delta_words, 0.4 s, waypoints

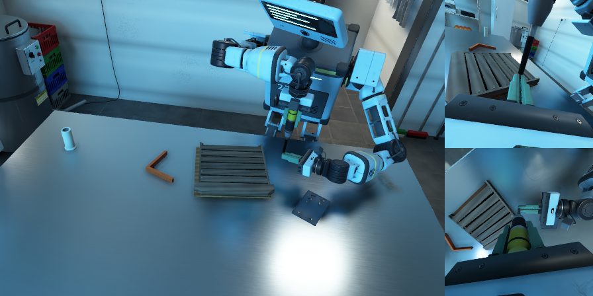R 301 665 1002, 1 100 0, 93 -1 -36, 32. L 310 822 997, -83 15 53, 54 0 84, 2. Base. Camera 937, 5 63 78, 100 -7 0

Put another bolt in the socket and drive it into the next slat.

R right 2 down 5 near 1 tipaway 0 close 18 L right 1 up 1 tipaway 0 open 1 B500500500
